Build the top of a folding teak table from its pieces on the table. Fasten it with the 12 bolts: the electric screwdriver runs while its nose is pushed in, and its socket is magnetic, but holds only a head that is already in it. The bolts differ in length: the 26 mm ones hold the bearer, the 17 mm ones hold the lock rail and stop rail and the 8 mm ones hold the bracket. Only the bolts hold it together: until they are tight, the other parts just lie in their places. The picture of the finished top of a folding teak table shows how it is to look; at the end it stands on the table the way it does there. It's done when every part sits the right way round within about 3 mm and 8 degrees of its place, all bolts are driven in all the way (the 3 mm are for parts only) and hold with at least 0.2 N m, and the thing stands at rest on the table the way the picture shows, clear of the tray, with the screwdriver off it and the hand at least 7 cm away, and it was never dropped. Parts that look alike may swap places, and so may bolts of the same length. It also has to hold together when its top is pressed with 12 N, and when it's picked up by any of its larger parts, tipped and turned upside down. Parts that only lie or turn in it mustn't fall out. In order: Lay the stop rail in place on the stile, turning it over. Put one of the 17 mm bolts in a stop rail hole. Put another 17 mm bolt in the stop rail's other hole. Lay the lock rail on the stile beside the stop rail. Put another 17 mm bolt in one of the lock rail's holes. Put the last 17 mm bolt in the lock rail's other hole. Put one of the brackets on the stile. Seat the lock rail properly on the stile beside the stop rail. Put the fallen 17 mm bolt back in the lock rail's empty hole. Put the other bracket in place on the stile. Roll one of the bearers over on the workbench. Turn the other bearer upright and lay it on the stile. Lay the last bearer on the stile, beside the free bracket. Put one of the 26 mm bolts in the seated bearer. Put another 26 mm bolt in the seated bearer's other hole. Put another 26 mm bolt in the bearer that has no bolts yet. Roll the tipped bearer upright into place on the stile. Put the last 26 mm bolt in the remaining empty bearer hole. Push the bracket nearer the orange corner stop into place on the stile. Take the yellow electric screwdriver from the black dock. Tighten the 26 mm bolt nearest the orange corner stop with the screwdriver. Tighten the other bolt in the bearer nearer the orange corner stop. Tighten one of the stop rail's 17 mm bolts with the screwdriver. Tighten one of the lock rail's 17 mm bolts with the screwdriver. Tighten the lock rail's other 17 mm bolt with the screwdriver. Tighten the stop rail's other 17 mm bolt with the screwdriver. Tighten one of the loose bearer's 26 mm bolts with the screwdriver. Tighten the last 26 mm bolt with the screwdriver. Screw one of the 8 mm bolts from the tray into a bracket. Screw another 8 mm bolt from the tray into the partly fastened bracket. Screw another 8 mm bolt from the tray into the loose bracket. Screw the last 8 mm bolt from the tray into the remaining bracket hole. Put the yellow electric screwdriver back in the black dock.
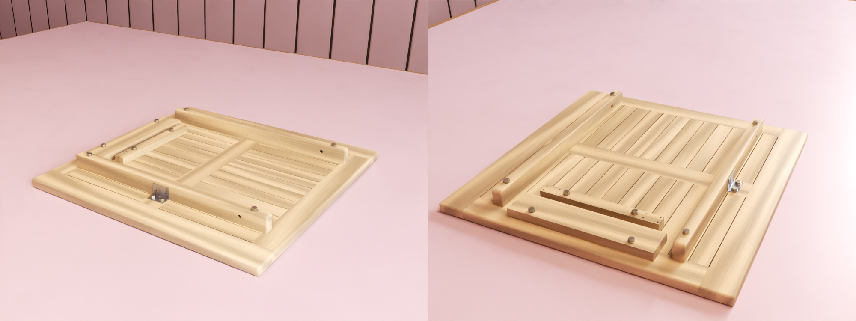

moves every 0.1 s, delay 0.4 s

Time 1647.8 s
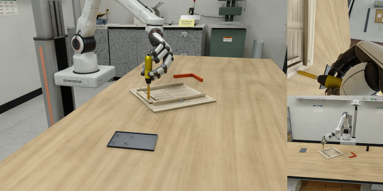C520 R503566498445561444575507434023t521542677i533589678m508583678r485561580l469560572e437471606

R498504500
hold
R498504501
hold
